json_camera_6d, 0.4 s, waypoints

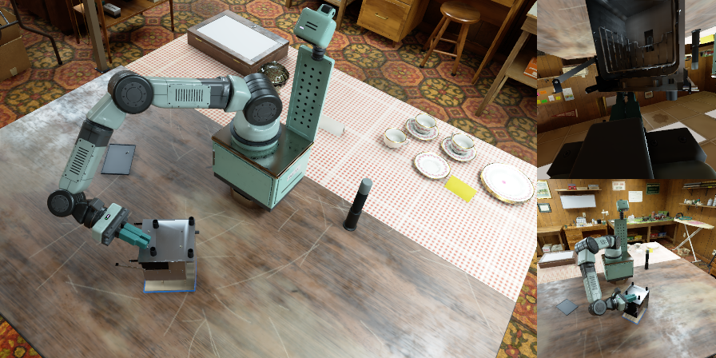R -322 161 1143, 89 46 2, 33 -66 68, 6. Camera 1198, 10 -66 -75
{"arm": {"position": [-0.322, 0.161, 1.143], "rotation": [-0.325, 0.592, 0.737, 0.331, -0.659, 0.675], "gripper": 0.006}}

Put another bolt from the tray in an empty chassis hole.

{"arm": {"position": [-0.322, 0.163, 1.145], "rotation": [-0.326, 0.592, 0.737, 0.331, -0.659, 0.675], "gripper": 0.000}}
